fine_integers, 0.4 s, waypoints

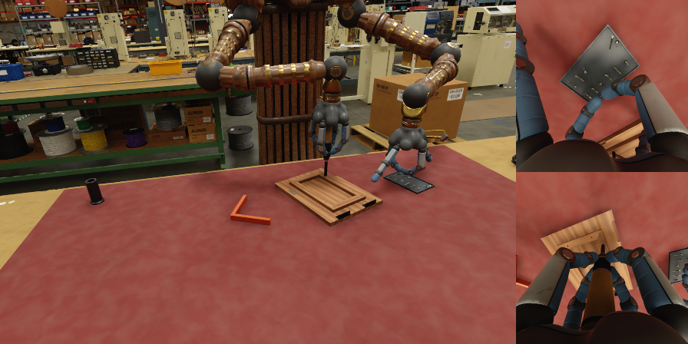R 581 -45 138, -4 -3 -100, 70 71 -5, 25, tips 0 -23 178, 23 -1 178, 2 22 178, -21 2 178. L 660 220 44, -1 -1 -100, 94 33 -1, 5, tips 0 12 163, 146 0 158, 0 -12 163, -145 0 158. Base. Camera 1594 -454 589, -89 13 -44, 17 98 -5
58066,-4495,13832,-11830,-28790,624,2477,0,-2254,17839,2332,-144,17767,224,2182,17755,-2078,151,17824,66020,22046,4397,-18206,-25593,120,529,0,1248,16263,14594,17,15756,18,-1241,16299,-14549,29,15807,0,0,0

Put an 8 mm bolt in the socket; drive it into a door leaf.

57475,-6423,13968,-11653,-28524,-1956,1013,0,436,16177,-1368,48,15268,9,-1420,15325,1707,34,15186,66139,22069,4326,-18204,-25590,123,581,0,1312,16237,14637,18,15703,17,-1285,16237,-14591,30,15802,-11,8,-5
